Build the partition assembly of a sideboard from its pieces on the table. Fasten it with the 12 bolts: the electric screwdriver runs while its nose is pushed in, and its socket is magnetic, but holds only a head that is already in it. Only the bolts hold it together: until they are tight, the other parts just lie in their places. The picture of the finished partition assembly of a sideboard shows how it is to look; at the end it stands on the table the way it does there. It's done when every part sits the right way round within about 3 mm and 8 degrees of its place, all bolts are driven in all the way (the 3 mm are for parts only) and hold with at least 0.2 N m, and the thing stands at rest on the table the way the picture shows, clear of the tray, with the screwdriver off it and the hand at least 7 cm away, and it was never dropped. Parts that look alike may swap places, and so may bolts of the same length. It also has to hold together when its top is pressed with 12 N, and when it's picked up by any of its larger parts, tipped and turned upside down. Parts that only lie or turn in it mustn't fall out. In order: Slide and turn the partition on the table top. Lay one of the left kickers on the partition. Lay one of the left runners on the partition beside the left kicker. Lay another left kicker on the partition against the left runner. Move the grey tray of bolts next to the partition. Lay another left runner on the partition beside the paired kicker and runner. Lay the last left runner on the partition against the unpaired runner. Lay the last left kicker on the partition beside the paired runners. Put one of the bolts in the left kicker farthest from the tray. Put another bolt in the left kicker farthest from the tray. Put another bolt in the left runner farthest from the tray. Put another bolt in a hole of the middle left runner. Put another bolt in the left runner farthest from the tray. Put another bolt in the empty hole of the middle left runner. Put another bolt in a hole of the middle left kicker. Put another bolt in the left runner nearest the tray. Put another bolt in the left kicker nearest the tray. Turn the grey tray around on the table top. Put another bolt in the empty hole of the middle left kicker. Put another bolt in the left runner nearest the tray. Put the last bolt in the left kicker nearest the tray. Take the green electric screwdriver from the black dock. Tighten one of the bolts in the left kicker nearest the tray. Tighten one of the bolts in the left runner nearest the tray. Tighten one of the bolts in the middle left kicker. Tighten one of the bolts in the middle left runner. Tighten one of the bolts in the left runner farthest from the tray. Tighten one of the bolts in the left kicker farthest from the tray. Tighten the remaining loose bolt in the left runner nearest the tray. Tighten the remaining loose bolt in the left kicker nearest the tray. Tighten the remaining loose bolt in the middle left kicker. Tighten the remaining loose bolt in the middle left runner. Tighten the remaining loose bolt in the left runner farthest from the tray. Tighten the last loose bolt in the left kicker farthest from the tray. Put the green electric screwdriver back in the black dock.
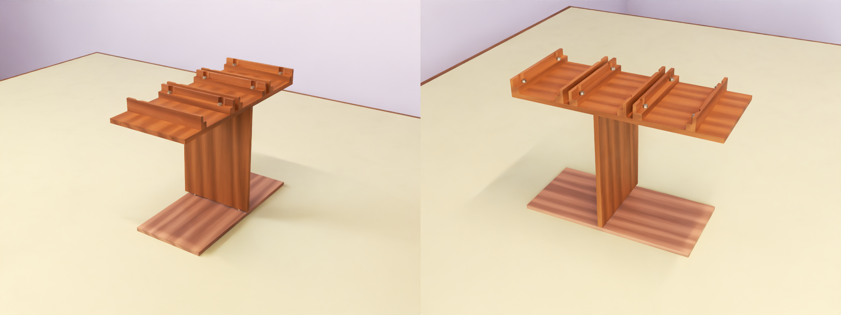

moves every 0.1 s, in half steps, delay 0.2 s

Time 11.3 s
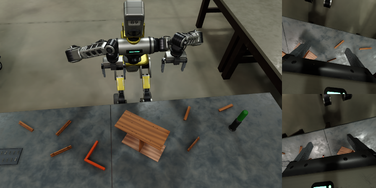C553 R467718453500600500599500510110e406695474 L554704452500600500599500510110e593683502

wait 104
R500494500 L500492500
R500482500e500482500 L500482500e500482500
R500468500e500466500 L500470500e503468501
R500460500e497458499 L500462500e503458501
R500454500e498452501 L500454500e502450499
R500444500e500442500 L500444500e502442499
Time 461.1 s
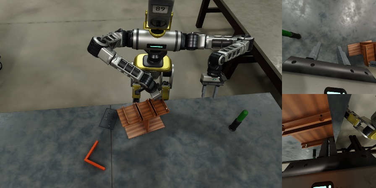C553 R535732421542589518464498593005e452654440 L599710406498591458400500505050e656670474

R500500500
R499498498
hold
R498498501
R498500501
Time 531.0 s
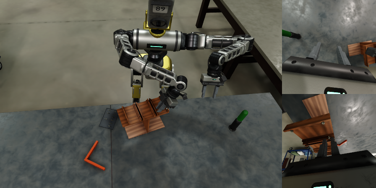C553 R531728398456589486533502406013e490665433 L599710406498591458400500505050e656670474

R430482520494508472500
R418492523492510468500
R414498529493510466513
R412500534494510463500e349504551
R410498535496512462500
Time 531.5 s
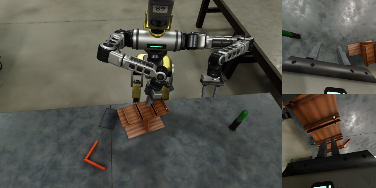C553 R514722403477596482525488404016e463658435 L599710406498591458400500505050e656670474

R410498533496512464500
R411498531498512463500
R413504527499512465500
R417508526499510465500
R426520526501510464500
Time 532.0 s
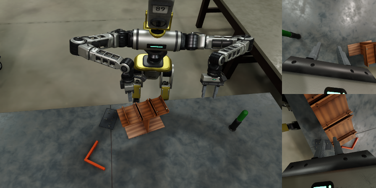C553 R490722412510597478509477403026e423665455 L599710406498591458400500505050e656670474

R437536525504510465500
R448552522504510465500
R458568519504510465500
R465580519505510464500
R467586515505508464500
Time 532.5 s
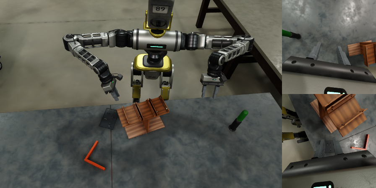C553 R472731419540589477492479403026e404680484 L599710406498591458400500505050e656670474

R468588511507508464500
R465590510507508464500
R463590511508506465500
R462590513506506466500
R467582509504504471500
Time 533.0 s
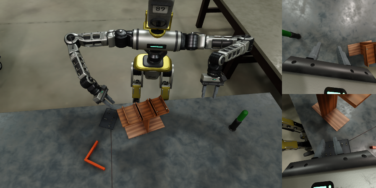C553 R463755423566572478478490403026e402688497 L599710406498591458400500505050e656670474

R469570505503504479500e506520462
R479552503503502488500
R487532501502500495500
R495516504
hold
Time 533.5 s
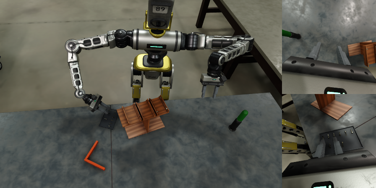C553 R455774425579558479474500403026e403693489 L599710406498591458400500505050e656670474

R500500500
hold
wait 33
R500502500500502500487
R500506500
R498510501500504500500
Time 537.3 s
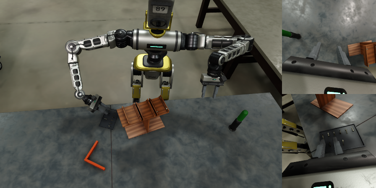C553 R455775425579558479474500403026e403694488 L599710406498591458400500505050e656670474

R497514504500506500500
R499516503
R501514502500502500500
R502512499
R499508498
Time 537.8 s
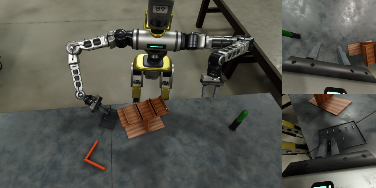C553 R454778426578558476471500404013e403695488 L599710406498591458400500505050e656670474

R499504498
R500502500
hold
R500502500500500500487
hold
hold
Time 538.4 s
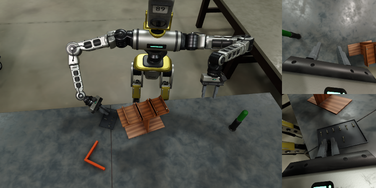C553 R454780425578557476471500404013e404696487 L599710406498591458400500505050e656670474

hold
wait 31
R499496503
R499486503
R503466501506504499500
R511444499515508500500
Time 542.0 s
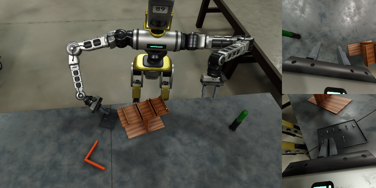C553 R454779426578558476471500404006e404696488 L599710406498591458400500505050e656670474

R517430494526516499500
R523420487539522497500
R528412485547528498500
R531410486553532500500
R532410487555534501500
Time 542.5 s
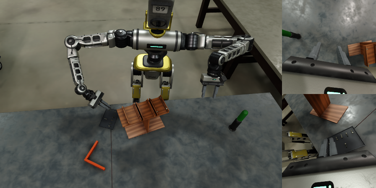C553 R458762424576562480458522412006e402690494 L599710406498591458400500505050e656670474

R532410487555536501500
R533412487554538503500
R534412488553538504500e504472467
R536414488553538504500
R538418487552540507500
